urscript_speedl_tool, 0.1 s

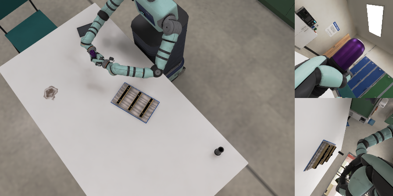R -427 1753 894, -1 31 -95, 100 -1 -1, 0, tips 15 33 91, 16 45 91, 5 37 59. L -445 1585 932, -36 -18 92, 93 5 37, 0, tips 30 -52 87, 16 -29 66, 5 -26 63. Base. Camera 1909, -4 94 34, 100 5 0

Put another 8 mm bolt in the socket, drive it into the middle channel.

speedl(in_tool([0.000, 0.000, 0.000, 0.00, 0.00, 0.00]), a=5) # right
rq_move(255) # right
set_thumb([0.000, 0.000, 0.000]) # right
set_index([0.000, 0.000, 0.000]) # right
set_middle([0.000, 0.000, 0.000]) # right
speedl(in_tool([0.003, 0.000, 0.003, 0.00, 0.00, 0.00]), a=5) # left
rq_move(255) # left
set_thumb([0.000, 0.000, 0.000]) # left
set_index([0.000, 0.000, 0.000]) # left
set_middle([0.000, 0.000, 0.000]) # left
set_base([0.000, 0.000, 0.00])
